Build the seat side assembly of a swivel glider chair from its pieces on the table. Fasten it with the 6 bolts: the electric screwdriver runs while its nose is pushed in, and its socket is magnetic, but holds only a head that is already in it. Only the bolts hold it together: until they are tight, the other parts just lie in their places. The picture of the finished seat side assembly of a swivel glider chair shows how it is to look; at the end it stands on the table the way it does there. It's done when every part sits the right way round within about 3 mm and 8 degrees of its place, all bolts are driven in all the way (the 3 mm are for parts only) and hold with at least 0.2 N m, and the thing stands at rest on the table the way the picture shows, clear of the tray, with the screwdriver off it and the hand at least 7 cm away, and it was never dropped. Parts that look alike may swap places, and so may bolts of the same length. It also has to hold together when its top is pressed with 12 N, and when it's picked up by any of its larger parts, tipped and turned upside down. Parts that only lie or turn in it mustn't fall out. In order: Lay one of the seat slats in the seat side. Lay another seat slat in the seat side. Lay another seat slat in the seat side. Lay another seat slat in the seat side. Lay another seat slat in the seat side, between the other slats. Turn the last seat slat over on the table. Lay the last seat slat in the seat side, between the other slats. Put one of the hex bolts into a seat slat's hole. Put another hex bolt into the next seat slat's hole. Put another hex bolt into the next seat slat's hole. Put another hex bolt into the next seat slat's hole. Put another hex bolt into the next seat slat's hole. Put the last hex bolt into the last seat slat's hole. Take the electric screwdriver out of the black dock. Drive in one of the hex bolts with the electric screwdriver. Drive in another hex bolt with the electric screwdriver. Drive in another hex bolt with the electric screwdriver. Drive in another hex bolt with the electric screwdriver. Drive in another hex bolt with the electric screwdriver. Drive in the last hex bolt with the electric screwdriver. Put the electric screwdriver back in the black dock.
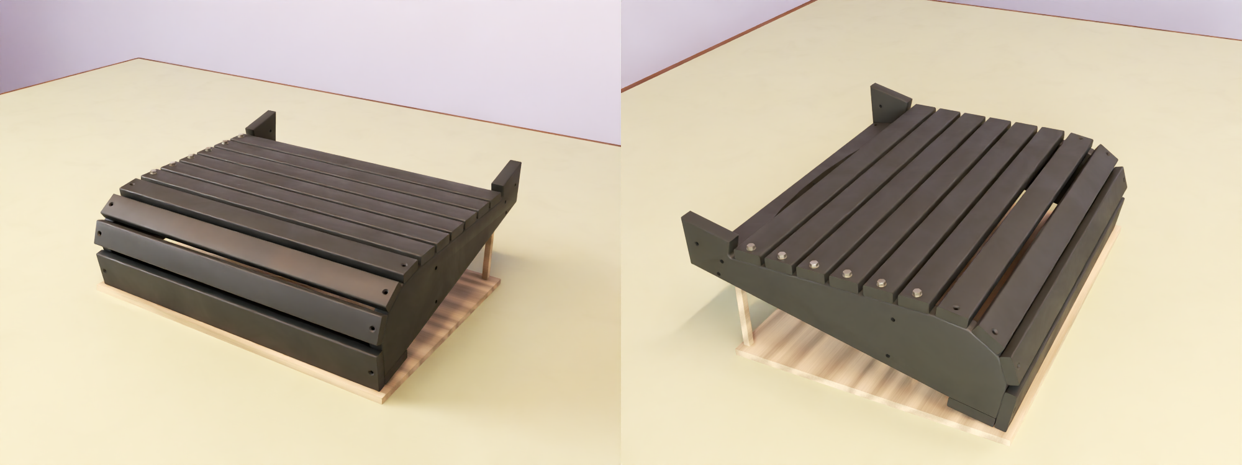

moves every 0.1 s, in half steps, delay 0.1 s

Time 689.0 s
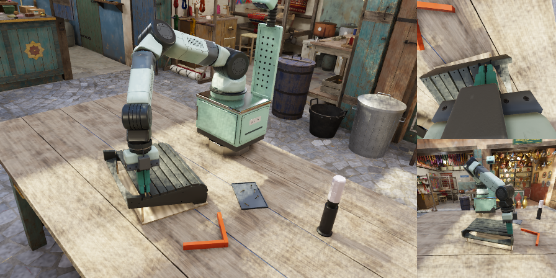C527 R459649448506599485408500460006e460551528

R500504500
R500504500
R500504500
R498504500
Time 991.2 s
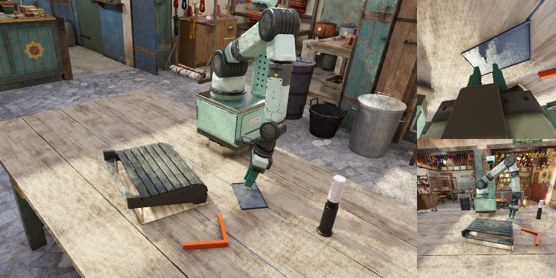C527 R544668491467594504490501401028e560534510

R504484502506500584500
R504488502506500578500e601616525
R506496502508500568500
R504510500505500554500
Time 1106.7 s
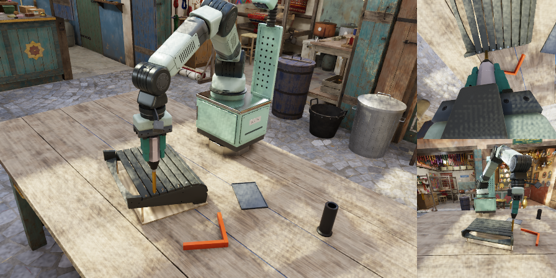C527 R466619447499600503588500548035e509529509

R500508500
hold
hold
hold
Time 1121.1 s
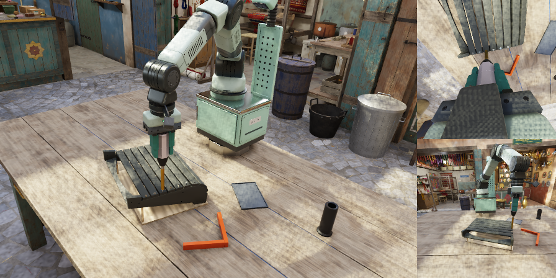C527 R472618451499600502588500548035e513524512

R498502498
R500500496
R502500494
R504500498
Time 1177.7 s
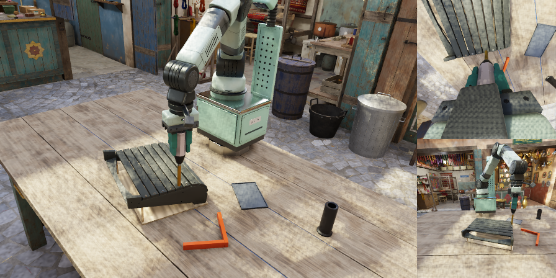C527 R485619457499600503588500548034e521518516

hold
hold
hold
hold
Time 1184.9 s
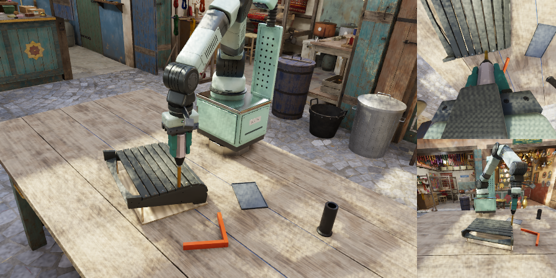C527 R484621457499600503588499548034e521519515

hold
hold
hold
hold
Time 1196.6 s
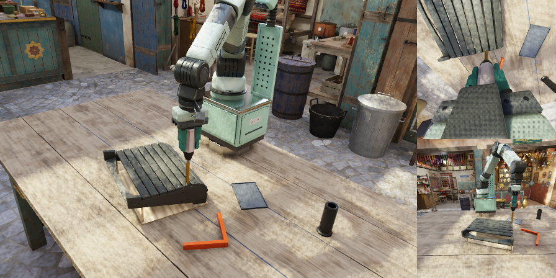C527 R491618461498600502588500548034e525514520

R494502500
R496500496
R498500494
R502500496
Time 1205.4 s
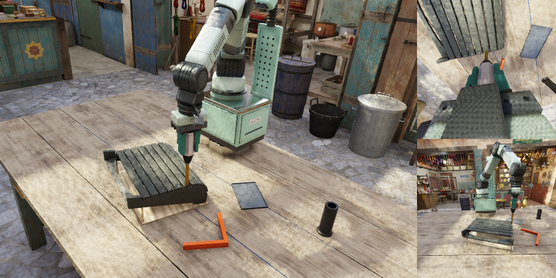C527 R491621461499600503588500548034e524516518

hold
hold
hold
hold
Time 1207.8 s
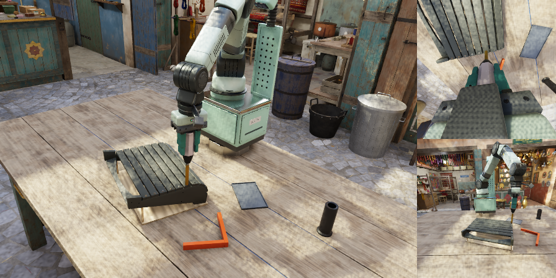C527 R491621461499600503588500548034e524516518

hold
hold
hold
hold
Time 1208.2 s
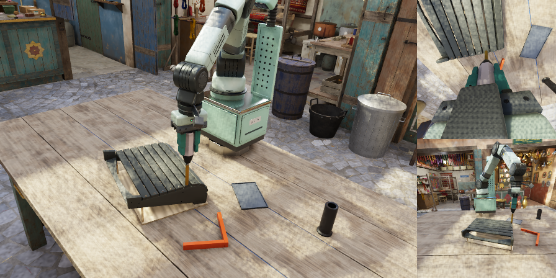C527 R491621461499600503588500548034e524516518

hold
hold
hold
hold
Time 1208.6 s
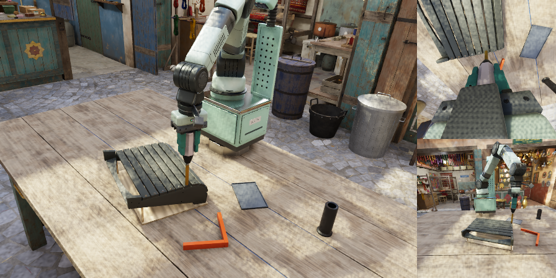C527 R491621461499600503588500548034e524516518

hold
hold
hold
hold
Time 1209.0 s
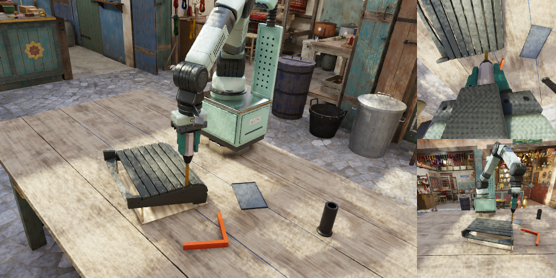C527 R491621461499600503588500548034e524516518

hold
hold
hold
hold
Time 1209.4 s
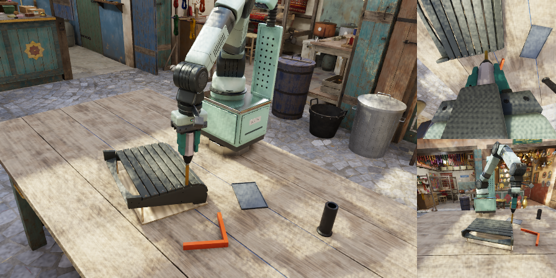C527 R491621461499600503588500548034e524516518

hold
hold
hold
hold
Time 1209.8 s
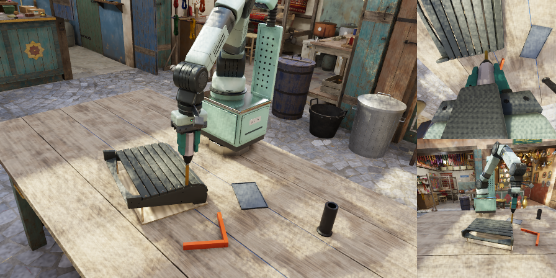C527 R491621461499600503588500548034e524516518

hold
hold
hold
hold
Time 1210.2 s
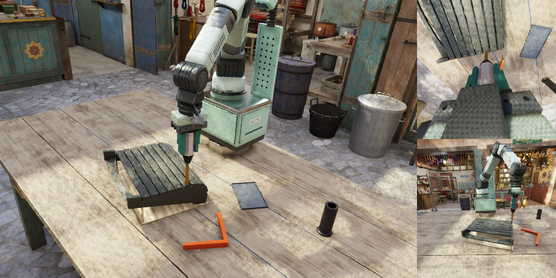C527 R491621461499600503588500548034e524516518

R500498502
R500488502
R502476502
R504462500
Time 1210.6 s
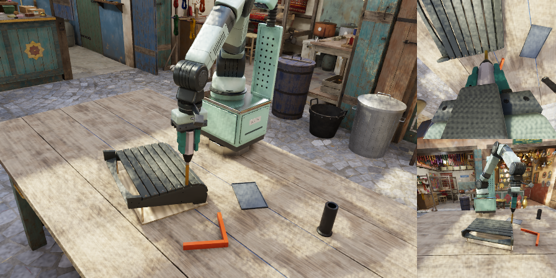C527 R491619461499600502588500548034e524515519

R514462497500494500500
R530476494500484500500
R550484491500474500500
R567486488500466500500
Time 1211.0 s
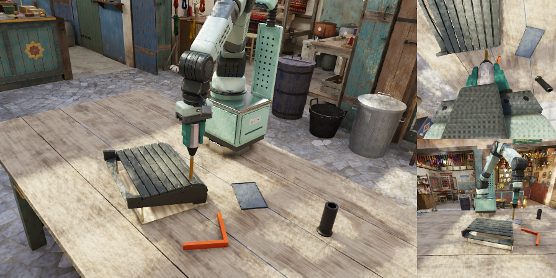C527 R495613460498600502584500555034e526512522

R579486486500460500500
R589484483500456498500
R589486481500456498500
R593488481500454498500
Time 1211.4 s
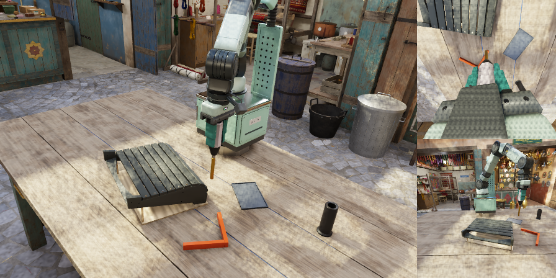C527 R513610457498600502563500577034e532510524

R593490483500454500500
R589490483498456500500
R589492483498454498500
R589494483500454498500
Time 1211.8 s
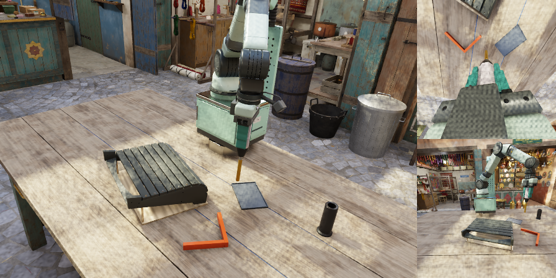C527 R533608453498600500533500594034e537510525

R593498483500456498500
R595500483500456498500
R591498483500454500500
R593498485500454500500
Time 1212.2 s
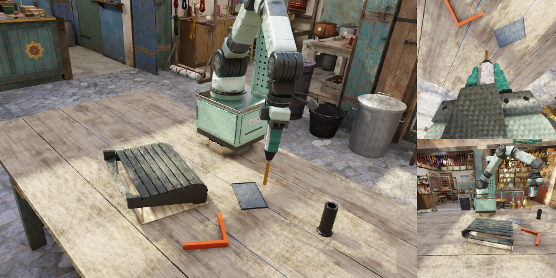C527 R553608449499600500500500600034e543513523

R593498487500454498500
R591502487500454498500
R589504485500456498500
R589506483500456500500
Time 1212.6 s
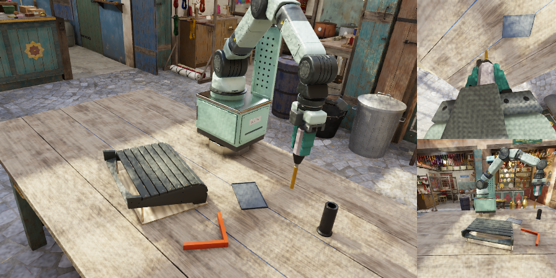C527 R573609446499600500465500594034e549518519

R585508483500456500500
R585506487500458498500
R580504490500462498500
R563504489500468500500
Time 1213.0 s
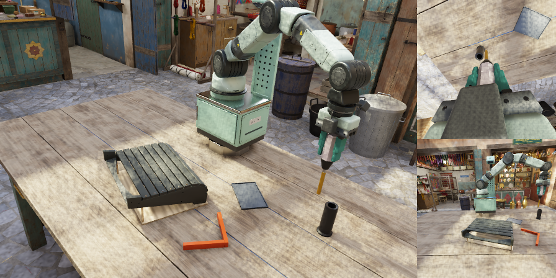C527 R592610443500600500437500578034e557527514

R548510489500476500500
R528516491500486498500
R512530495500494498500
R506548498
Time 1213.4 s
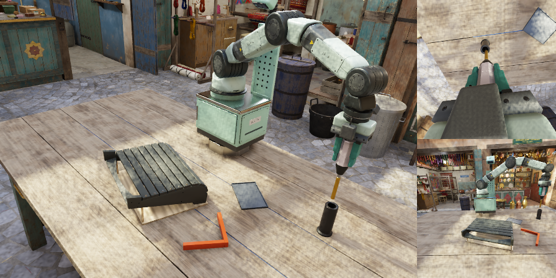C527 R601613441500600500426500567034e562535510

R502560500
R498562500
R498562500
R500558498
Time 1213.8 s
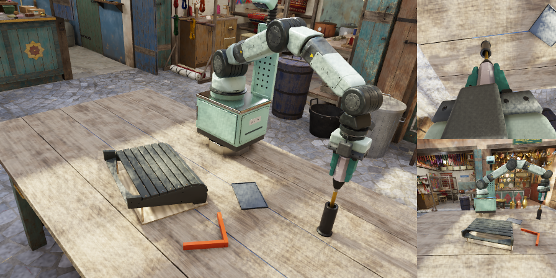C527 R601627441500600500426500567034e563540508

R502548498
R502534500
R500518500
R500508500
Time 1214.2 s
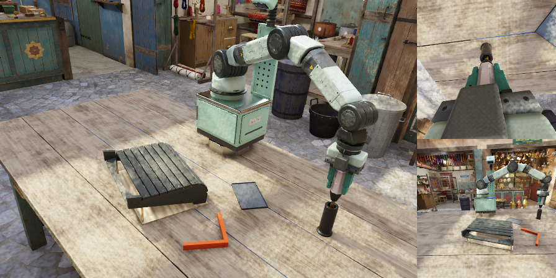C527 R601636440500600500426500567034e565545506

R500500500
hold
hold
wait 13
R500502500
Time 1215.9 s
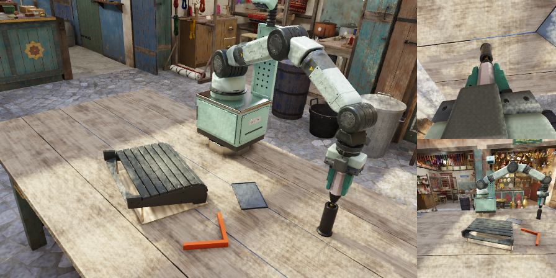C527 R601637440500600500426500567034e565545506

R500506500
R500510500
R500508500
R500508500
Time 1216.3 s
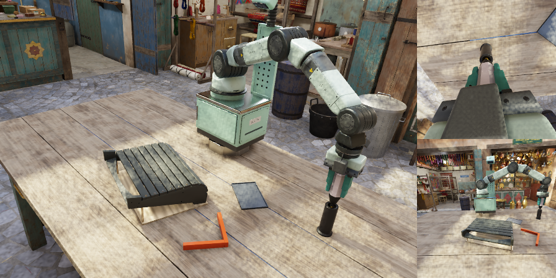C527 R601639440500600500426500567034e565546505

R500508500
R502510500
R502510498
R500508498
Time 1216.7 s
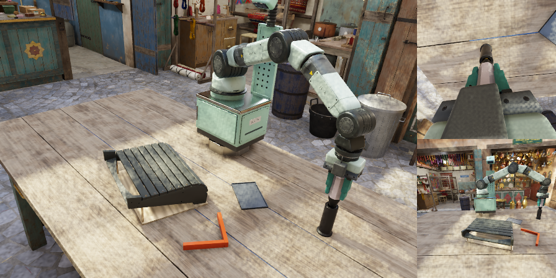C527 R601641440500600500426500567034e565547505

R498506500
R500504500
R500504500
R500504500
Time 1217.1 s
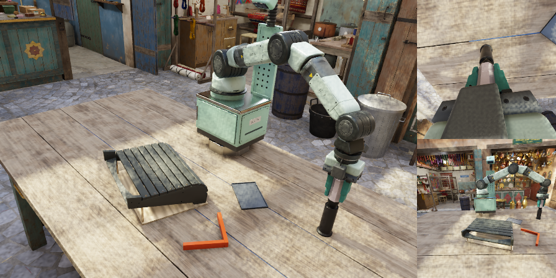C527 R601643440500600500426500567034e565549504

R500504500
R500498500
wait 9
R502500500500500500536
hold
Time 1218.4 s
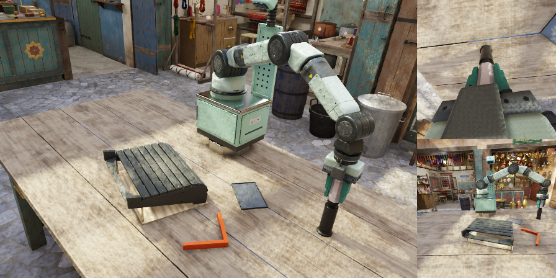C527 R601643440500600500426500567034e565549504

R502498502
R502484502
R500470500
R500450500
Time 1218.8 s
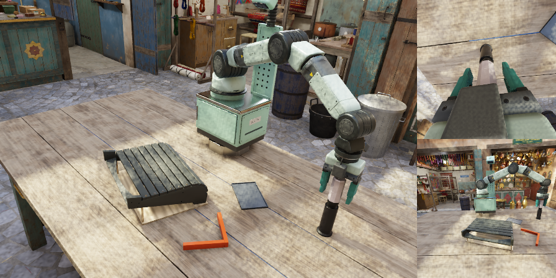C527 R602641440500600500426500567070e565548505

R500438500500500502500
R500428500
R500430498
R498436498
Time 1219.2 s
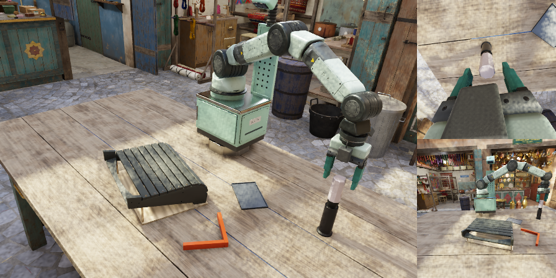C527 R602627440500600500426500567070e565542507

R498446500
R500458500
R500474500
R500488500
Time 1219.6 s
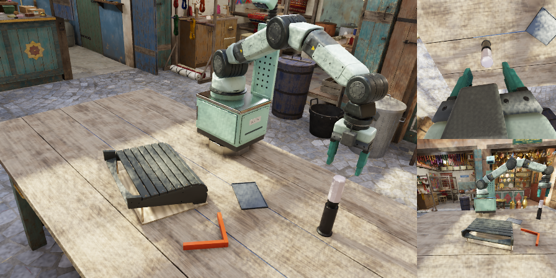C527 R601617440500600500426500567070e563538509

hold
hold
hold
hold
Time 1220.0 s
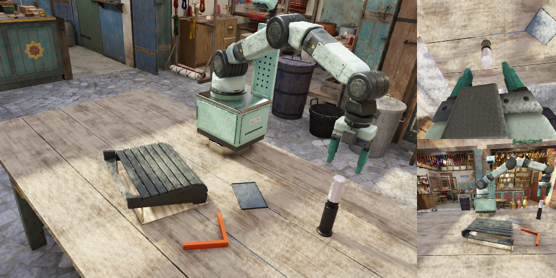C527 R601616440500600500426500567070e563537510

hold
hold
hold
hold
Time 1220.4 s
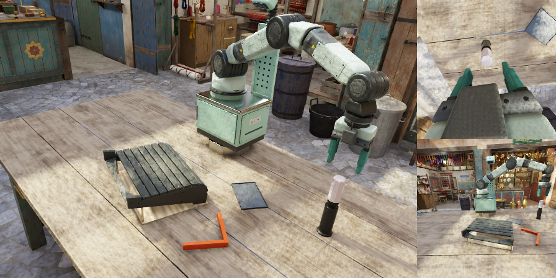C527 R601616440500600500426500567070e563537509

hold
hold
hold
hold
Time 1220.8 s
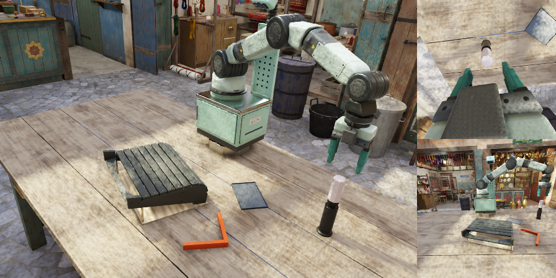C527 R601616440500600500426500567070e563537509

done
